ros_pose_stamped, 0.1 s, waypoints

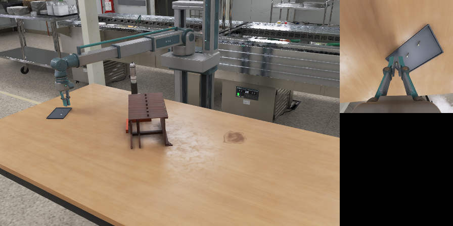R 974 -224 48, 0 5 -100, 99 -16 -1, 7. Base. Camera 2161 1266 763, -76 -50 -40, -54 84 -3
pose: {position: {x: 0.9737, y: -0.2245, z: 0.0479}, orientation: {x: -0.762, y: -0.648, z: -0.015, w: 0.018}}
gripper: {position: 0.0065}
base: {forward: 0.0000, left: 0.0000, turn_left: 0.000}

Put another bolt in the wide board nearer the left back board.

pose: {position: {x: 0.9639, y: -0.1663, z: 0.0800}, orientation: {x: -0.631, y: -0.775, z: 0.046, w: -0.014}}
gripper: {position: 0.0063}
base: {forward: 0.0000, left: 0.0004, turn_left: 0.000}
